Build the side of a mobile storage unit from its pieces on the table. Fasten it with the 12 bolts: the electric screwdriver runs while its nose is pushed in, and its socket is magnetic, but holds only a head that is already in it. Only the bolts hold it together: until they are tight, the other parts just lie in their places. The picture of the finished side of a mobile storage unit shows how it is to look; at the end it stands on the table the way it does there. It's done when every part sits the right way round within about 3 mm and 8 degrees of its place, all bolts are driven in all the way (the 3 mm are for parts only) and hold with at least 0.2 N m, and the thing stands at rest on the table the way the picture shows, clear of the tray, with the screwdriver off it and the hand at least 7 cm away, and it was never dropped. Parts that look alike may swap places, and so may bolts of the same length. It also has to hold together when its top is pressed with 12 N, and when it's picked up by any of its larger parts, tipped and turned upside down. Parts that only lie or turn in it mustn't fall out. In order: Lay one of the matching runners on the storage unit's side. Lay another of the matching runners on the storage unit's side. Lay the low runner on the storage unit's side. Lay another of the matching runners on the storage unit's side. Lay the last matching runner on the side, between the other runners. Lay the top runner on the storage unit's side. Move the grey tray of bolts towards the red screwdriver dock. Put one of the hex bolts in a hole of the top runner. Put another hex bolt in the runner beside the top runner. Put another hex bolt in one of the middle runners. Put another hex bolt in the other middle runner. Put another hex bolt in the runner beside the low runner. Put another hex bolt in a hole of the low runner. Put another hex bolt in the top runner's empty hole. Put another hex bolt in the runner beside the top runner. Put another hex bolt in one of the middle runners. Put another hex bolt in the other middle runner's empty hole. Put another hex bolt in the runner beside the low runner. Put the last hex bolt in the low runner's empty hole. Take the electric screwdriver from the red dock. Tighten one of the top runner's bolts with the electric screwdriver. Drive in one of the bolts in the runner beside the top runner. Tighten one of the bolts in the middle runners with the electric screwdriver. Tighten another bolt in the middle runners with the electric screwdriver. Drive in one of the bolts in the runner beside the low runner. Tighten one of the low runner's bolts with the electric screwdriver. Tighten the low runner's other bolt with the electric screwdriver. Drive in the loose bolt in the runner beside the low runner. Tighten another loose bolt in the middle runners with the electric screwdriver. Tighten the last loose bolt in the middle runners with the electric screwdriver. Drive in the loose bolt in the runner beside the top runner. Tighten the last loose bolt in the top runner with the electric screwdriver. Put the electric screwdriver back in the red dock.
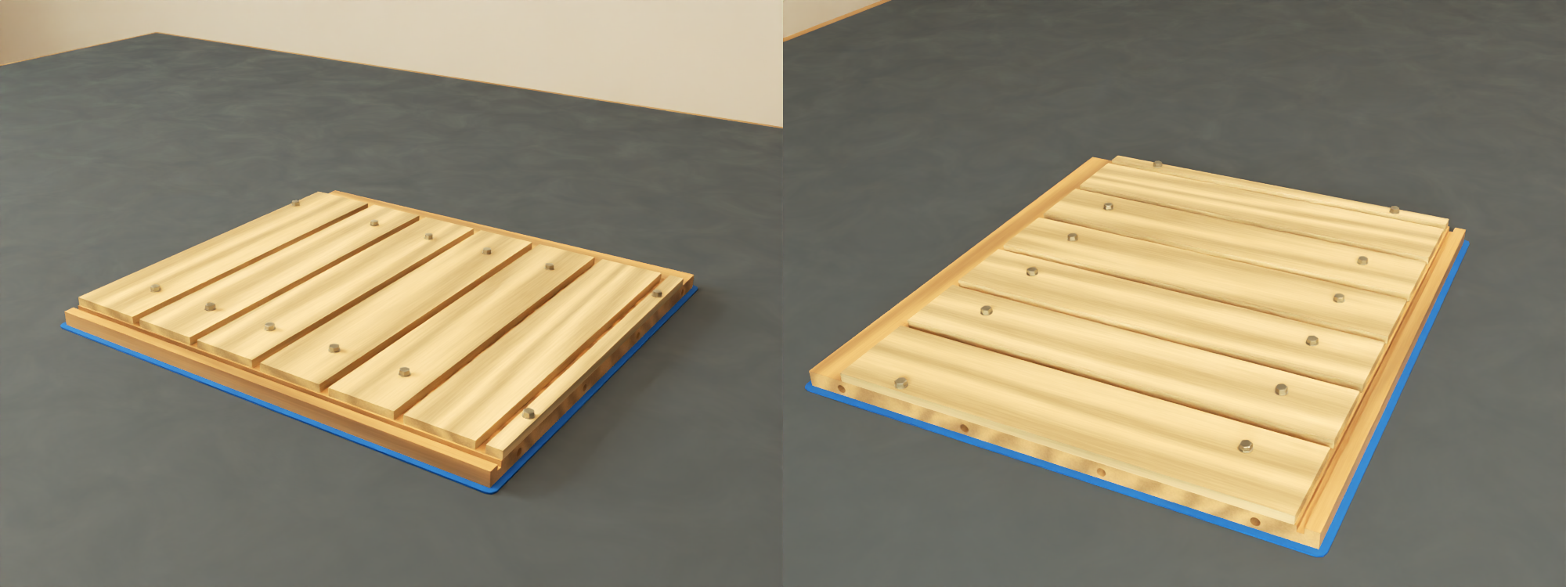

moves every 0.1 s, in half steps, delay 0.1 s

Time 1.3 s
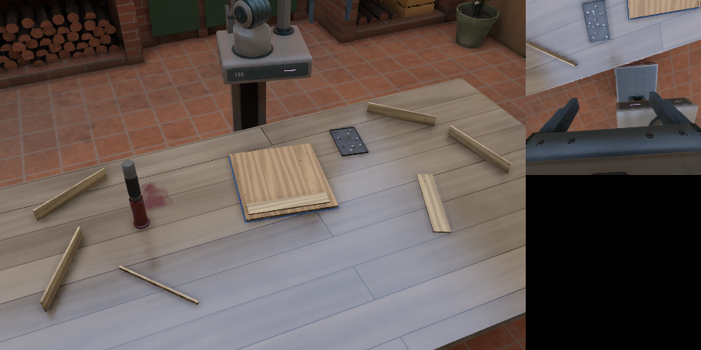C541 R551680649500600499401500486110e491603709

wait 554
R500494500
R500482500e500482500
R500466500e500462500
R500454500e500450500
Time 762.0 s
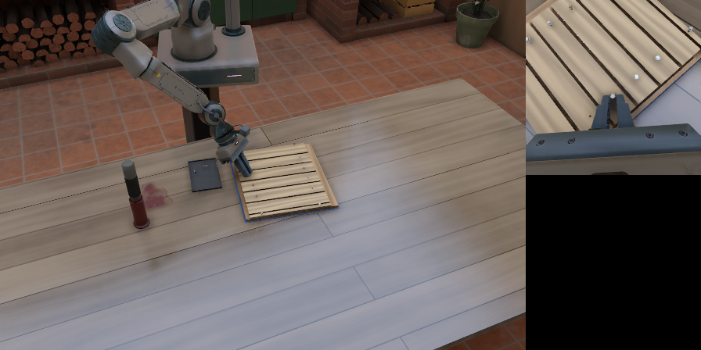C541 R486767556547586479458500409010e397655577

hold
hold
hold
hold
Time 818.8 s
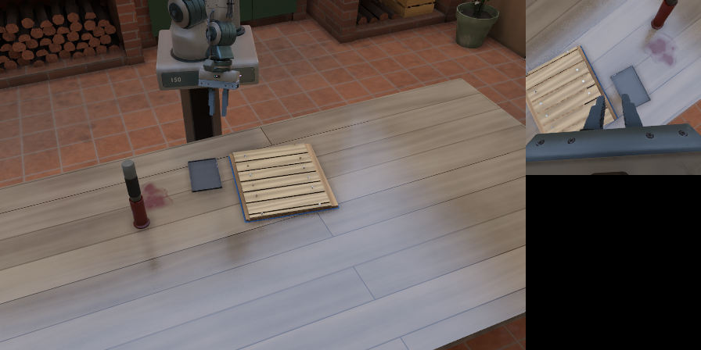C541 R461712561493592463402501520038e459585632

R437474439514500498512
R430482432514500498500
R427490430514500498504
R430498429514500498500
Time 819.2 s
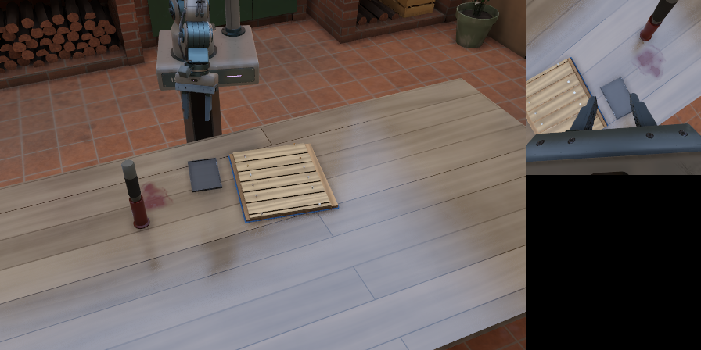C541 R447708547495596473402500520054e447587622

R433506429514500498500
R431510428514500498500
R431508428514500498500
R432506430514500498500
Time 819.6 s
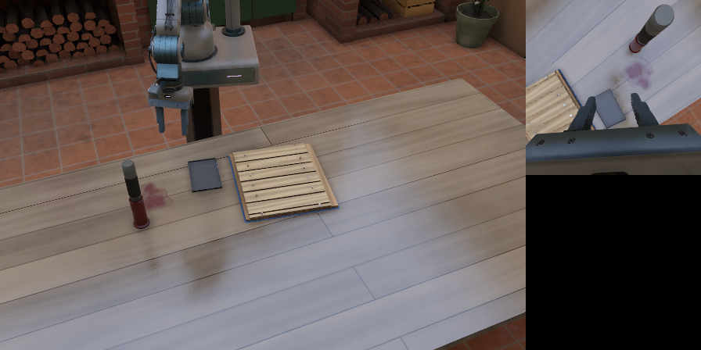C541 R432709531497599484402500519054e439595607

R432506433512500496500
R430504432511500498500
R429500431513500499500
R439500440511500498500
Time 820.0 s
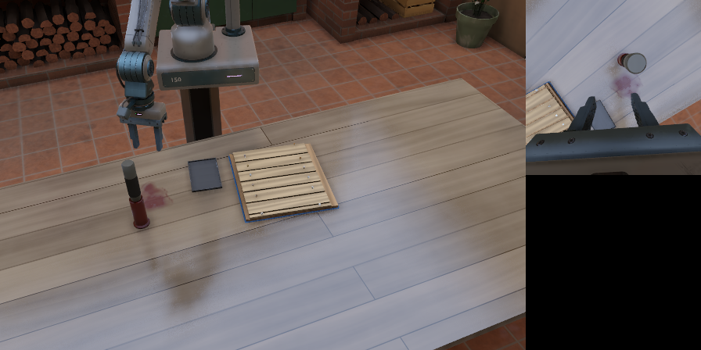C541 R417710516499600494402500519054e431606594

R453502452508500499500
R468504468506500499500
R483506483
R492506494
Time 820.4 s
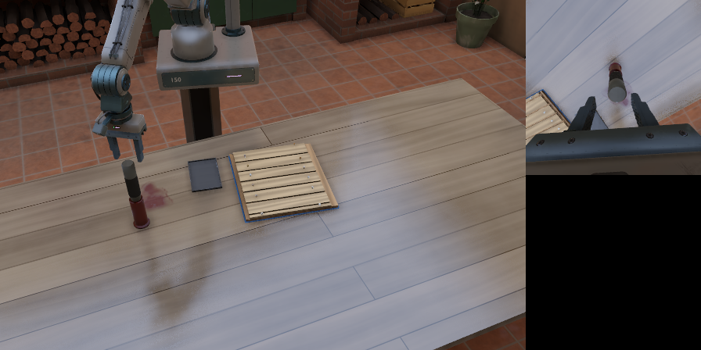C541 R409711509500600499402500519054e426615587

hold
R502502501
hold
hold
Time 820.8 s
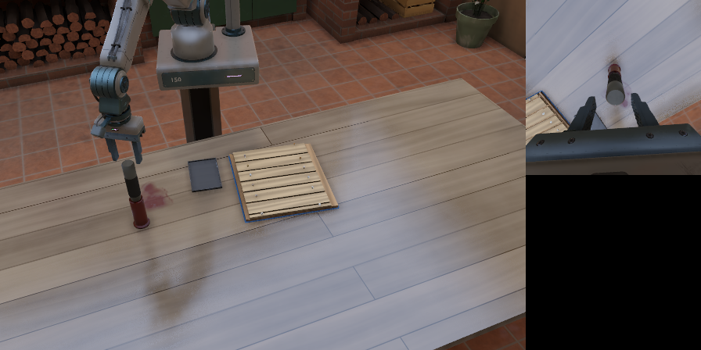C541 R409711509500600498402500519054e426615586

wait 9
R497504500
R496512502
R496526502
R498540503
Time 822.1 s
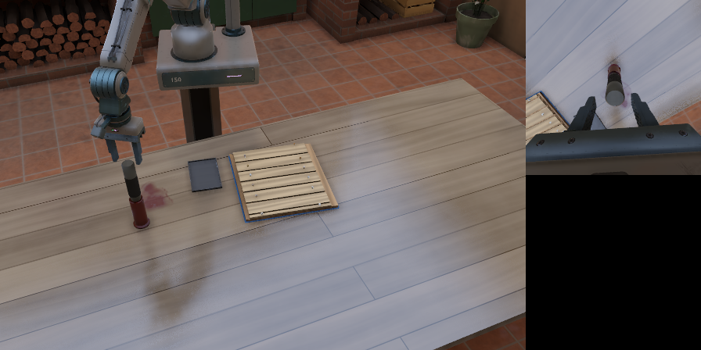C541 R409713509500600498402500519054e426616586

R500554503
R502560501
R500560500
R499552502
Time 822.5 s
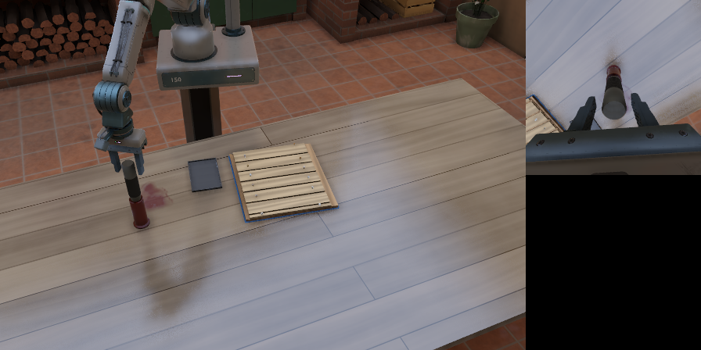C541 R409725509500600499402500519054e425621582

R500538503
R500524503
hold
R498504499
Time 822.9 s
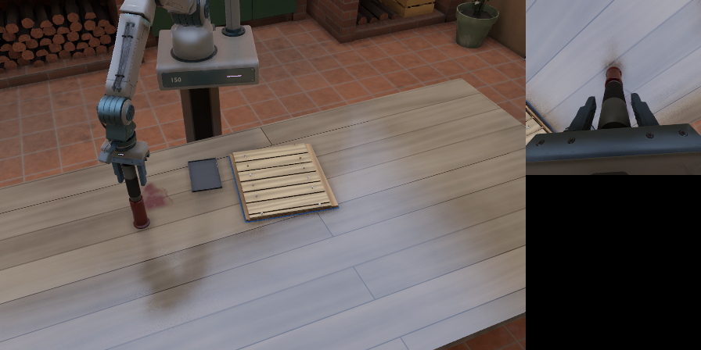C541 R409732510500600498402500519054e425624580

R498500499500500500460
R500500500500500500460
R500500500500500500460
R502500501500500500490
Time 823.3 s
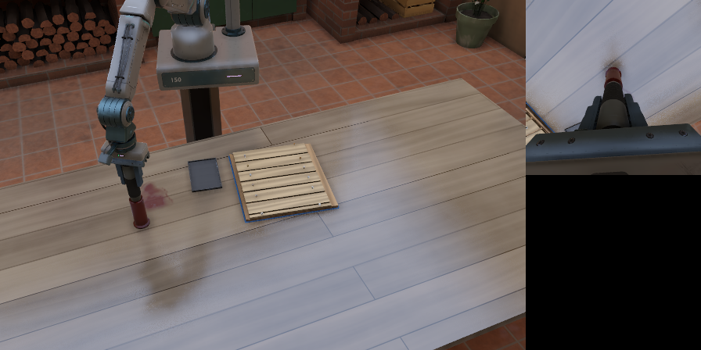C541 R408732510500600498402500519034e425624580

R502500501500500500490
R502500501500500500490
hold
hold
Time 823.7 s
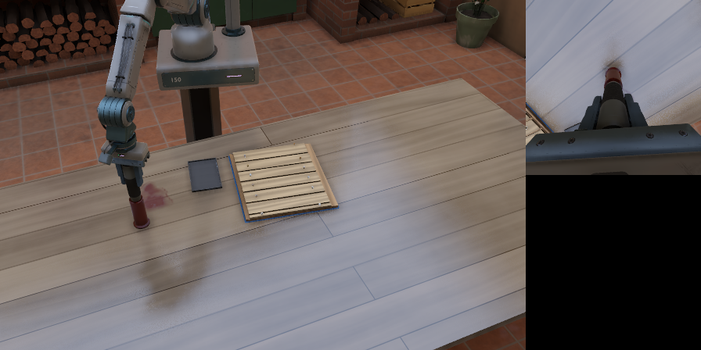C541 R408732510499600498402499519034e425624580

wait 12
R500498500
R501496498
R501486498
R500470500
R500444500
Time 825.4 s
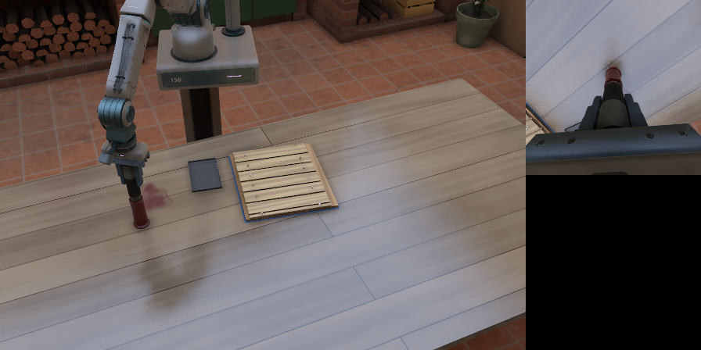C541 R409731509499600499402500519034e425623581

R500426500
R502416501
R502414504
R510420502
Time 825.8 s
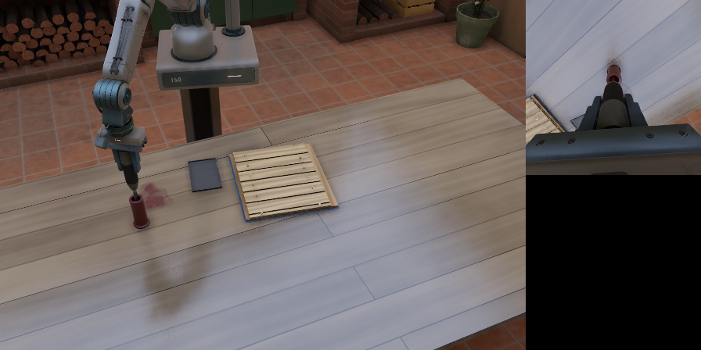C541 R409715510499600498402500519034e426615587

R523432502
R549456500
R572478501
R591492502
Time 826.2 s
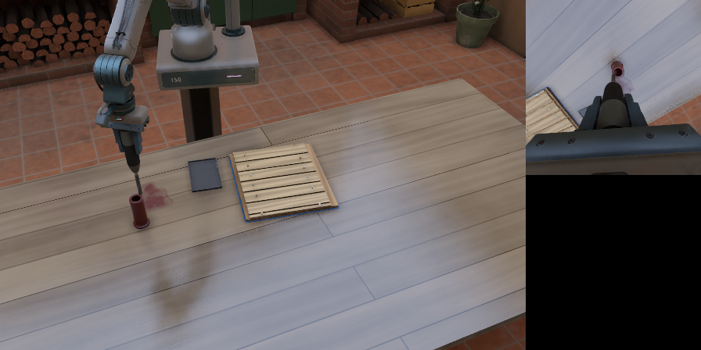C541 R416703510499600498402500519034e432610590

R598496503
R601496502
R604494502
R605496500
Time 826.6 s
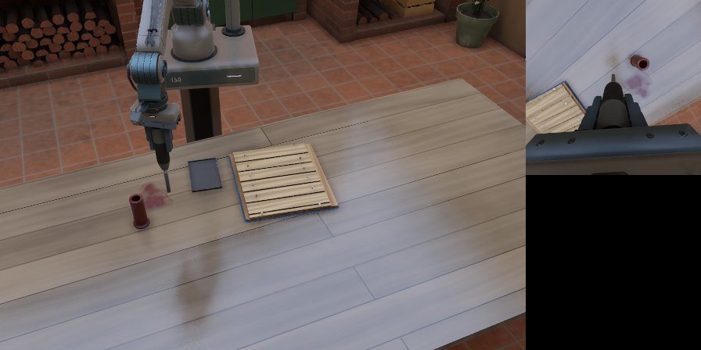C541 R438703510499600498402500519034e442609591

R605500500
R605502503
R606502508
R605502510
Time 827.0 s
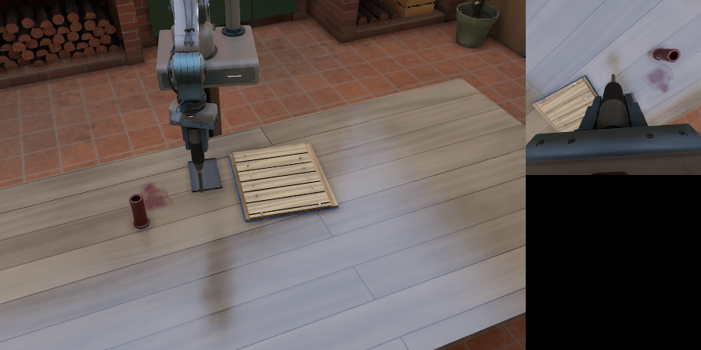C541 R461703511499600499402500519034e452610591

R604506509
R598516507
R593530506
R580544507
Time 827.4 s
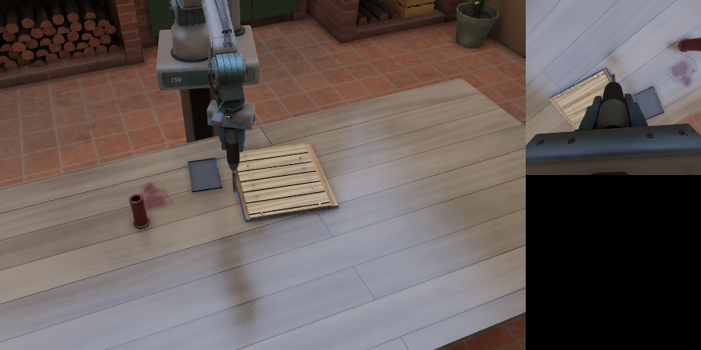C541 R483706513499600499402500519034e463615590

R566554507
R544550504
R526536501
R509518501
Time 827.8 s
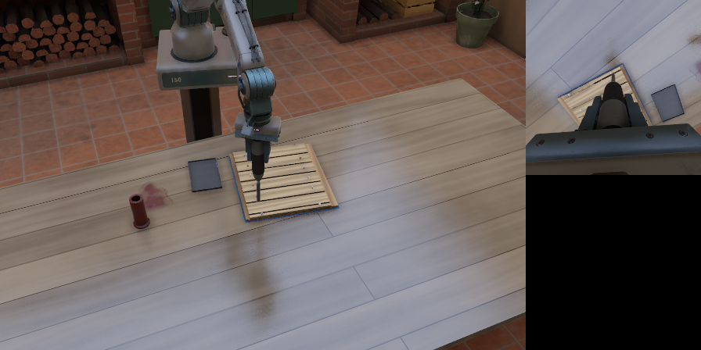C541 R496717514499600499402500519034e469621588

R502506501
hold
hold
hold
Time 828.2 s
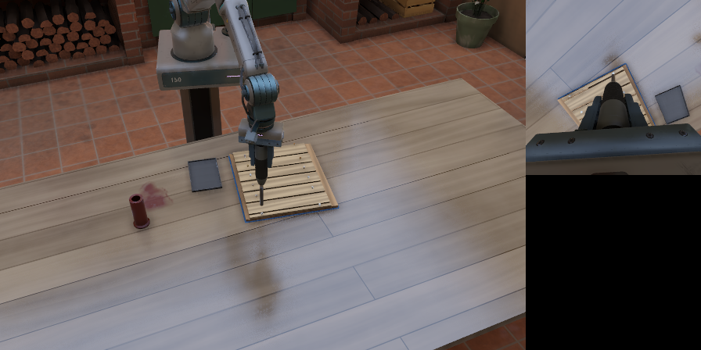C541 R497719514500600498402500519034e469622587

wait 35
R498498499
R498500499
R499506502
R500512503
R500516503
R500516500
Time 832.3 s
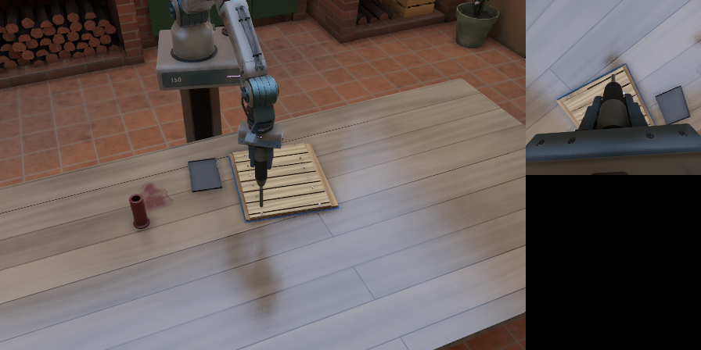C541 R497722514499600498402500519034e470623587

R500516500
R499516502
R498514503
R499508502
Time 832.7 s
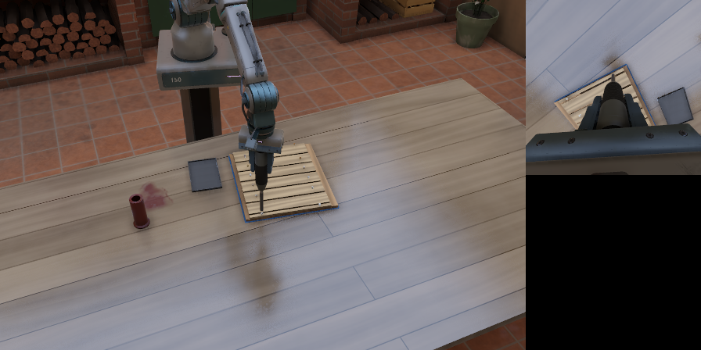C541 R496726514499600499402500519034e470625586

R500502500
R500502500
R500502500
R499504502
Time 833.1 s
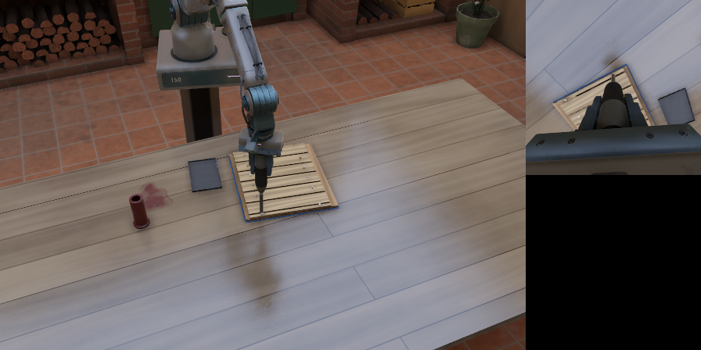C541 R496727514499600498402500519034e470625586

R497504500
R497504500
R499506502
R499510502
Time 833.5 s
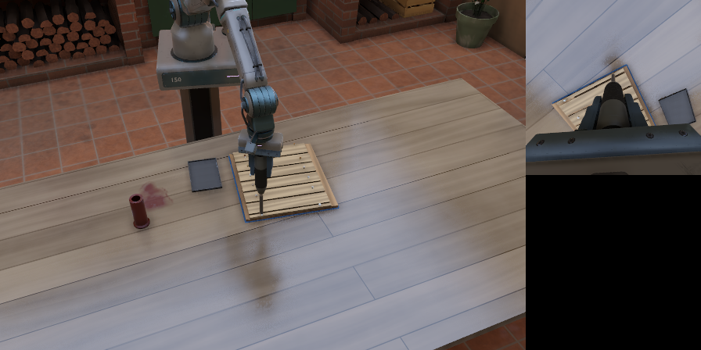C541 R496728514500600498402500519034e470626585

R499514502
R499514502
R500514500
R500514500502500501500
